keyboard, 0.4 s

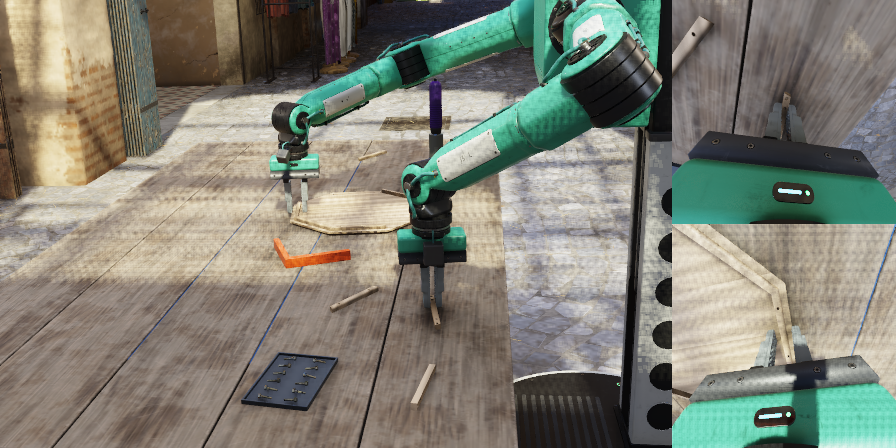R -118 566 1887, 0 100 0, -100 0 3, 24. L 135 572 1326, 0 100 0, 100 0 -2, 8. Base. Camera 589, -2 31 95, 100 5 0

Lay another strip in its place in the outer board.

R> a9 r45 s8 k6 q6 j2 L> a15 r42 w29 i7 e8 x8
